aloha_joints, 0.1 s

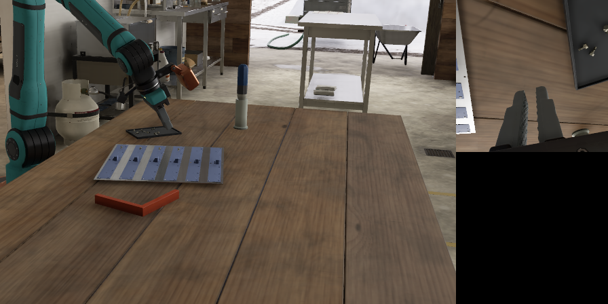R joints 43 0 118 30 57 -80, 559 -329 55, 39 22 -90, -38 92 6, 11. Base. Camera 667 -2103 502, 4 96 -29, 100 -3 3
[0.742, 0.008, 2.051, 0.528, 0.990, -1.402, 0.10, 0.000, 0.000, 0.000]

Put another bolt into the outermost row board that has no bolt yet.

[0.643, -0.015, 2.057, 0.336, 1.087, -1.320, 0.10, 0.000, 0.000, 0.000]
